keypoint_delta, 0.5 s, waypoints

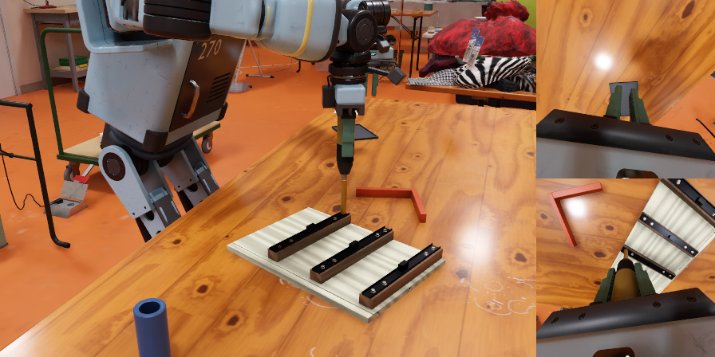R 140 303 916, 1 100 0, -4 0 -100, 32. L 278 315 1442, 0 100 0, -100 0 6, 14. Base. Camera 471, -1 37 93, 100 2 0

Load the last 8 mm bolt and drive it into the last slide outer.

R500508500499499468501499532 L500500500500500500500500500 B500500500
